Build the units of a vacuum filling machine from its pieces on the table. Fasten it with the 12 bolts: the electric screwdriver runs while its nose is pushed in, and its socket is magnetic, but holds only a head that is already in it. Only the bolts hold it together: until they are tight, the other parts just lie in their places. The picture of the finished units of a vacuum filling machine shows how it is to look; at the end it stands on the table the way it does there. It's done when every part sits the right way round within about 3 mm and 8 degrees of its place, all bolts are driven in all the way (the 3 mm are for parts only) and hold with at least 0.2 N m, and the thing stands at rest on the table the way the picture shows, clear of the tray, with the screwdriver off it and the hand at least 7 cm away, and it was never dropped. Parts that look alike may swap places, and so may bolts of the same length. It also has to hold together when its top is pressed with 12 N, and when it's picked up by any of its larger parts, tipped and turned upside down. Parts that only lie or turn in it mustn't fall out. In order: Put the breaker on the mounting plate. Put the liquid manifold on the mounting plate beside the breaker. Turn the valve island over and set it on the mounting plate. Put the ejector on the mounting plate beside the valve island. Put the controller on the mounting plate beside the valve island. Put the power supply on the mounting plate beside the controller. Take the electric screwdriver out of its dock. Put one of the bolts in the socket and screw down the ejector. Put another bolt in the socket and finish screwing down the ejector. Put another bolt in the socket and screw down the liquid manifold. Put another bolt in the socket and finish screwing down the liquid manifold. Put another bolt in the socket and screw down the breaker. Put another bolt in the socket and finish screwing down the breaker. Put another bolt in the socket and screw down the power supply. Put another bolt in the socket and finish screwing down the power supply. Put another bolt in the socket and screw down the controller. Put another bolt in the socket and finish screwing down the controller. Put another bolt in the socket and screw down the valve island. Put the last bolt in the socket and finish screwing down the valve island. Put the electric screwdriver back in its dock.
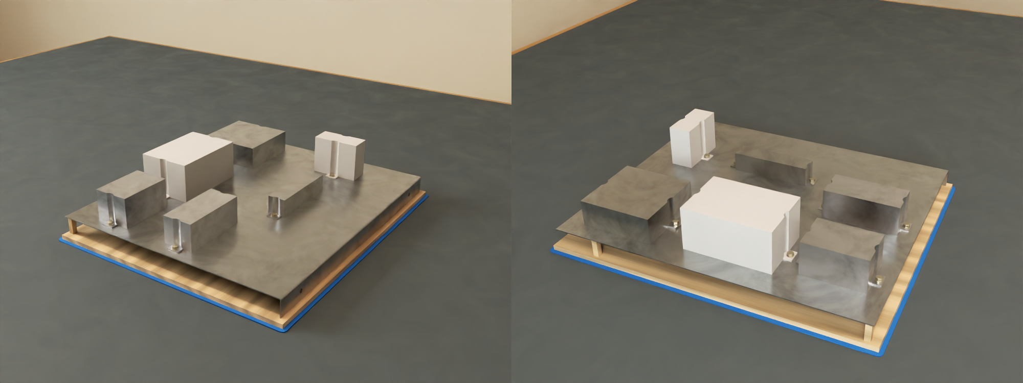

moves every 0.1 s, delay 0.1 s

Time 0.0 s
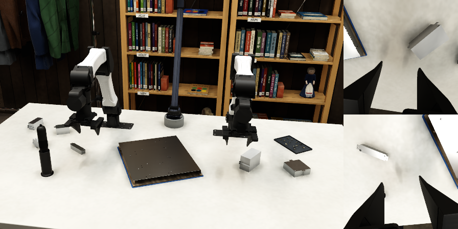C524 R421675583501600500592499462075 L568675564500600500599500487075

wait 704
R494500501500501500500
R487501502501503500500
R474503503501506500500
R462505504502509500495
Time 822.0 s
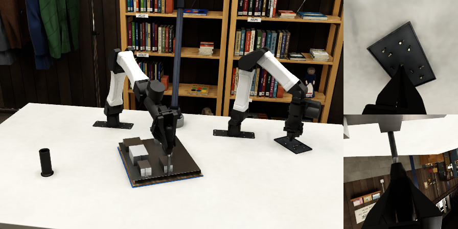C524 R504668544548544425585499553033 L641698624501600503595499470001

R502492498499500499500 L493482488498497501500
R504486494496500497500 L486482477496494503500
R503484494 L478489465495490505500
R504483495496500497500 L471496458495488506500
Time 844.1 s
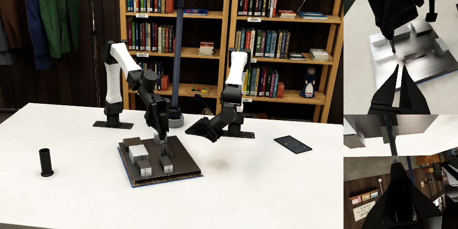C524 R498663563551543426583499556033 L518668576423564496514524596010

hold
hold
hold
hold
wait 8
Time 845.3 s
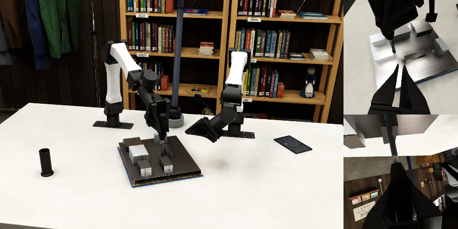C524 R498663563551544426583499556033 L518668576423564496514524596010

hold
hold
hold
hold
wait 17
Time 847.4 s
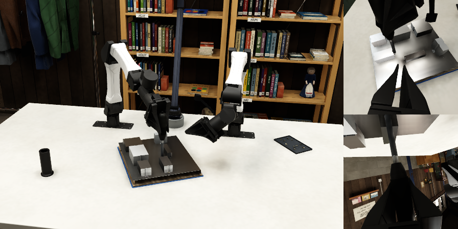C524 R498663563551544426583499556033 L518668576423564496514524596010

hold
hold
hold
hold
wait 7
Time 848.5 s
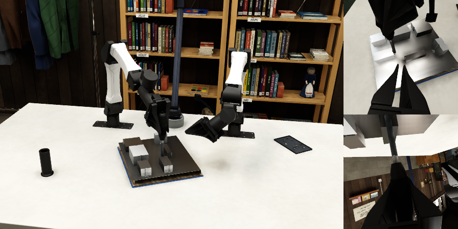C524 R498663563551544426583499556033 L518668576423564496514524596010

hold
hold
hold
hold
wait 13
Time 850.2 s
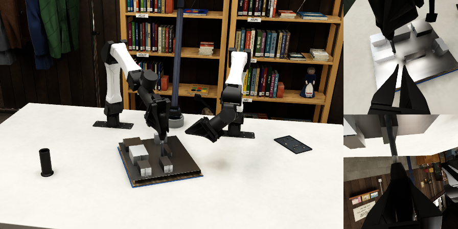C524 R498663563551544426583499556033 L518668576423564496514524596010

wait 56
R504488494 L502500500
R505488491496500497500 L507502496498500499500
R506488489497500497500 L514506491495499496500
R506488490 L527511485491499493500
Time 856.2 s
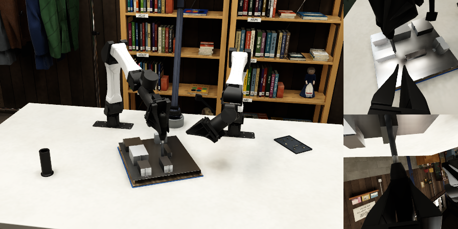C524 R498663562551544426583499556033 L520669574424565494514526595010

R505488491 L538515480489498490500
R505488492 L547517479488499488500
R505488492 L551518480488499487500
R505488492 L553518483489500487500
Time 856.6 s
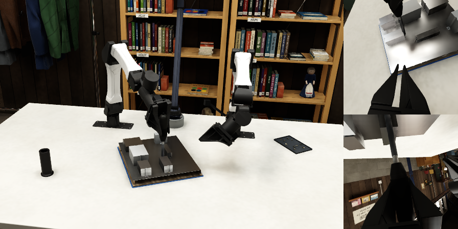C524 R498664562551546427583498556033 L536675567434573482518538591010

R505488492 L554518486490500486500
R505488493 L553517490491501486500
R505488493 L553515494493502485500
R504489492 L554514497494502485500
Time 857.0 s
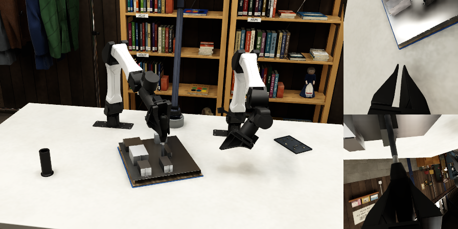C524 R498665562551546427583498556033 L556681563449582473526544586010

R504489493495500497500 L555514500495502486500
R504490496 L556514503496503486500
R503493499496500498500 L557513506498504486500
R501498502498500499500 L556511511499504486500
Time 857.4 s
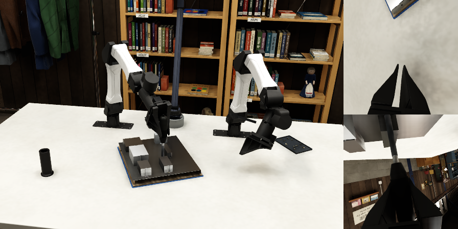C524 R498665563551545427583499556033 L577686564464588470537543582010

R499502504500500501500 L555509515500504487500
R499503503 L554509519501505487500
L553510522502505488500
L552509525503505488500
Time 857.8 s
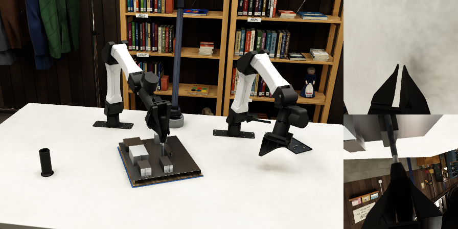C524 R498666563551545426583499556033 L597690570477594473549535580010

L551507528504506489500
L550507530505506490500
L548507532506506490500
L545505535507506491500
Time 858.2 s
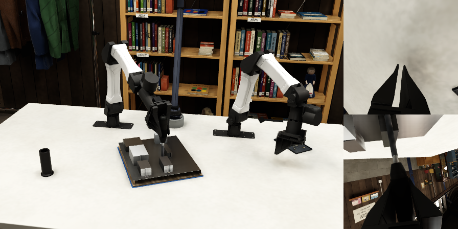C524 R498666563551545426583499556033 L616692581489597480558523578010

L543503538507507492500
L541502541508507493500
L539501543508507494500
L537500545509507495500
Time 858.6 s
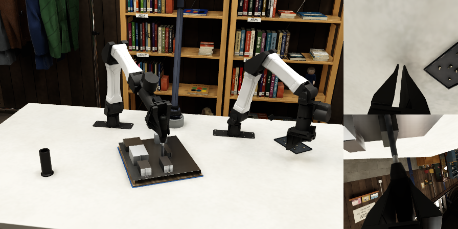C524 R498666563551545426583499556033 L631693596497599490566509574010

L534500546509508496500
L531503544509507497500
L525507538508506498500
L516511525505504499500
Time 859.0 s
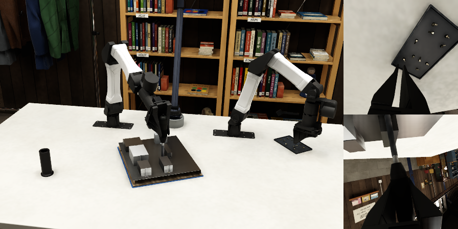C524 R498666563551545426583499556033 L643694612501600501573498568010

L507513511
L503511503
L501507500
hold
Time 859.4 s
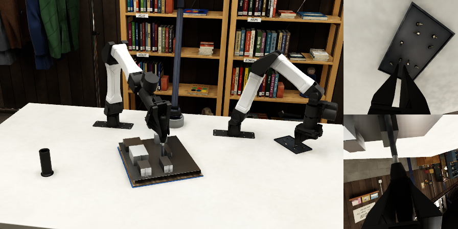C524 R498666563551545426583499556033 L645698615501600503574497567010

hold
L500501501
hold
hold
hold
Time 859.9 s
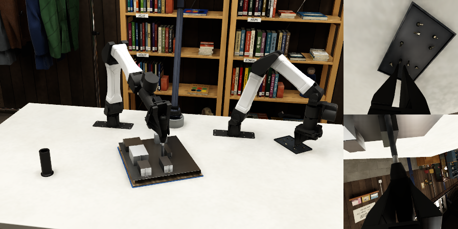C524 R498666563551545426583499556033 L645698615501600503574497567010

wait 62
L501502499
L500503498499500501500
L500505498
L499507498
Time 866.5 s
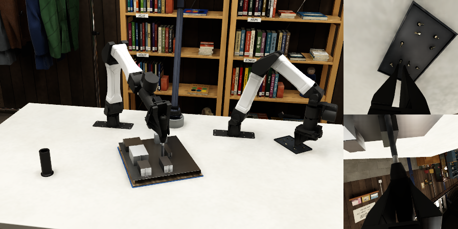C524 R498666563551545426583499556033 L644699615500600502574498567010

L500507500
L500505500
L500504499
L501504499
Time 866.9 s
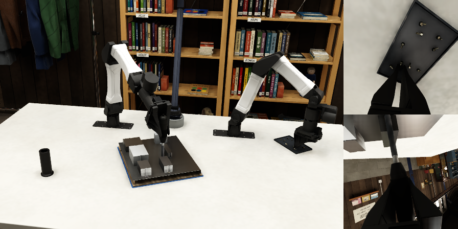C524 R498666563551545426583499556033 L644701615500600502574498567010

hold
hold
hold
hold
hold
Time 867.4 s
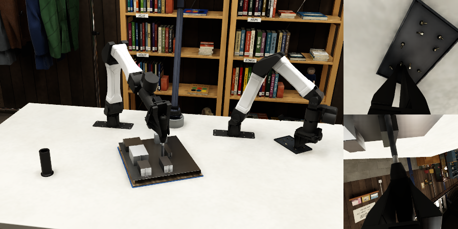C524 R498666563551545426583499556033 L645702614500600502574498567010

hold
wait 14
R498505503502500501500 L499500500
R497508504503500501500 L498498500
R495515507506500503500 L498498500500501500500
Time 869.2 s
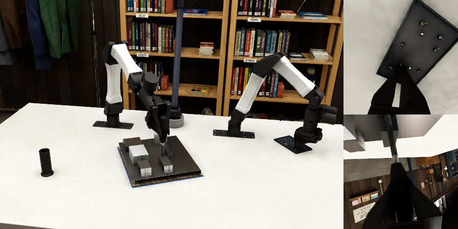C524 R498666563551545426583499556033 L644702614500600502574498567010

R493524511509500505500 L499500500
R491529514511500507500
R491532517513500507500 L500500500500500500490
R490532517513500507500
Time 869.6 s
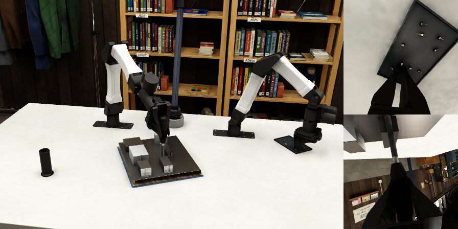C524 R498667563550546427583499556033 L644702615500600503575498567003

R489532517
R490532518
R490531518
L500498500
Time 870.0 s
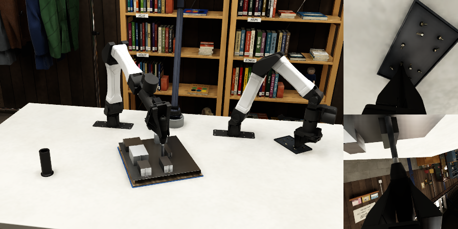C524 R498668563550545426583499556033 L644702615500600502575498567001

R490531518 L500496500
L500494500
R489531518 L500492500
L500492500
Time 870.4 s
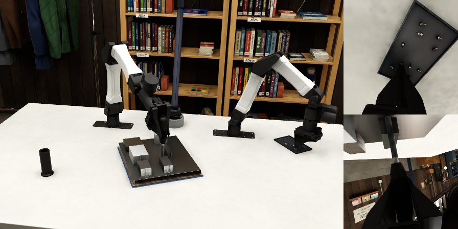C524 R498668563550545426583499556033 L644700615500600502575498567001

L500494500
R489532518
hold
L500499500
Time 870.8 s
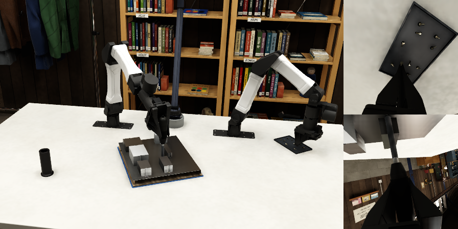C524 R498668563550545426583499556033 L644698615500600503575498567001

hold
hold
hold
hold
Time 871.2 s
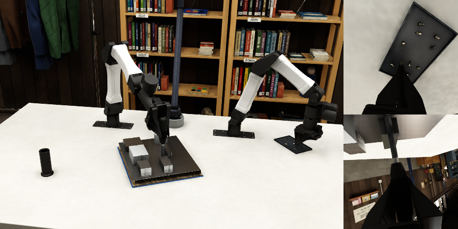C524 R498668563550545426583499556033 L644698615500600502575498567001

hold
hold
hold
R489532518
